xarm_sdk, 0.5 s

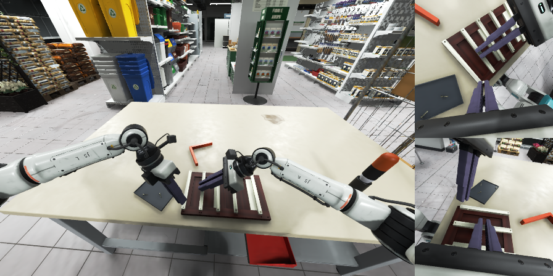R 468 46 38, 0 75 -66, 100 1 0, 9. L 395 113 63, -14 -40 -91, -47 -78 41, 6. Base. Head 4 38. Camera 156 6 520, 79 5 -61, 7 -100 0
right.set_servo_cartesian([467.5, 46.3, 38.1, 179.7, -48.4, 90.5])
right.set_gripper_position(59)
left.set_servo_cartesian([395.2, 113.2, 63.4, 155.4, -4.6, -29.1])
left.set_gripper_position(41)
base.move(0.0, 0.0, 0.0)
head.move(4.0, 37.9)

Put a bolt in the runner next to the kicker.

right.set_servo_cartesian([467.3, 45.7, 35.2, 180.0, -48.1, 90.3])
right.set_gripper_position(63)
left.set_servo_cartesian([391.3, 87.1, 65.2, 163.2, -15.7, -47.5])
left.set_gripper_position(0)
base.move(0.0, -0.1, 0.0)
